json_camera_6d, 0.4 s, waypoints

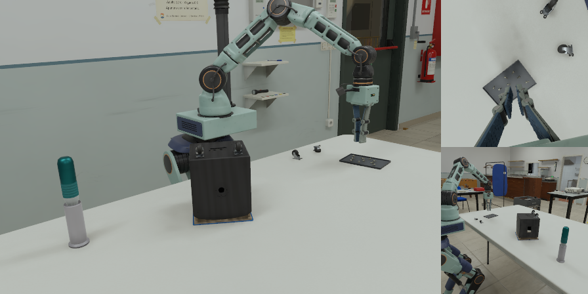R 497 -37 1342, 5 97 25, -40 -21 89, 12. Base. Camera 1216, -5 -96 -28
{"arm": {"position": [0.497, -0.037, 1.342], "rotation": [-0.915, 0.141, -0.378, -0.401, -0.213, 0.891], "gripper": 0.012}, "base": [0.000, 0.000, 0.000]}

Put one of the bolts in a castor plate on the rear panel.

{"arm": {"position": [0.494, -0.016, 1.352], "rotation": [-0.996, 0.062, -0.063, -0.077, -0.241, 0.968], "gripper": 0.012}, "base": [0.000, 0.000, 0.000]}
